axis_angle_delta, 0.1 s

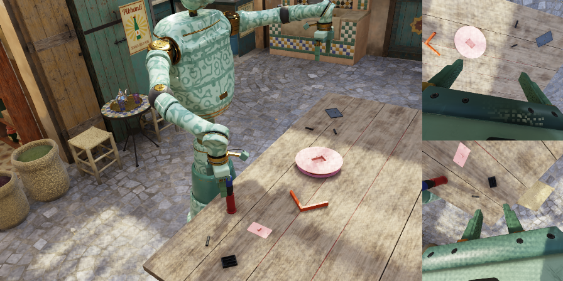R 524 -506 384, 0 0 -100, 77 -64 0, 41. L 454 400 541, 0 0 -100, 0 100 0, 110. Base. Camera 1156 -1188 1173, -58 61 -54, 77 63 -11

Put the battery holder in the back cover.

right position: 0.0 -0.1 -1.6
left position: 0.0 -0.1 -1.6; rotation: 0.13 -0.65 -0.75 0.1
base: 0.0 0.0 0.0
